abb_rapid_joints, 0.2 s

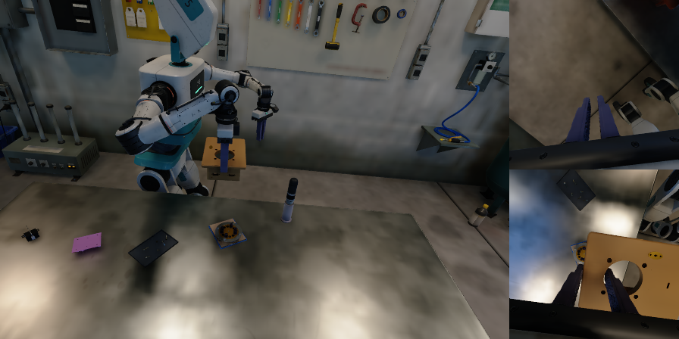R joints 90 80 -63 108 99 -115 20, 366 -422 307, 0 0 -100, -19 98 0, 44. L joints 73 40 -76 106 78 -96 33, 443 164 127, 1 0 -100, -50 -86 0, 15. Torso joints 362. Base. Camera 532 -1240 855, -6 83 -56, 99 13 9
T_ROB_R: MoveAbsJ [89.9,79.8,-63.2,108.4,99.0,-115.0,19.7], vmax, fine, tool0;
T_ROB_R: g_MoveTo 43.5;
T_ROB_L: MoveAbsJ [72.5,39.6,-75.5,105.7,77.6,-96.2,33.4], vmax, fine, tool0;
T_ROB_L: g_MoveTo 15.0;
Set_torso [362.0];
Set_base [0.0,0.0,0.0];

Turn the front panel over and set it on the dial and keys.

T_ROB_R: MoveAbsJ [89.7,82.3,-62.7,108.7,100.1,-115.2,19.3], vmax, fine, tool0;
T_ROB_R: g_MoveTo 33.6;
T_ROB_L: MoveAbsJ [72.8,37.4,-75.8,104.2,77.3,-96.3,32.6], vmax, fine, tool0;
Set_base [0.2,0.0,-4.8];
